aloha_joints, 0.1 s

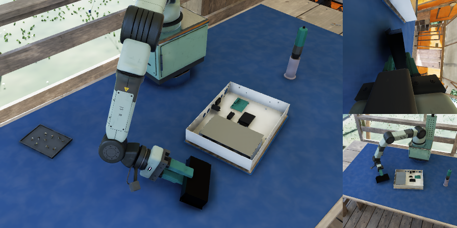R joints 46 79 -14 78 -91 -80 -67, 462 -337 46, 71 57 -41, 31 26 91, 33. Camera 876 -760 830, -55 49 -68, 67 74 0
[0.798, 1.383, -0.252, 1.369, -1.595, -1.396, -1.164, 0.35]

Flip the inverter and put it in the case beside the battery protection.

[0.802, 1.389, -0.249, 1.363, -1.593, -1.405, -1.166, 0.00]
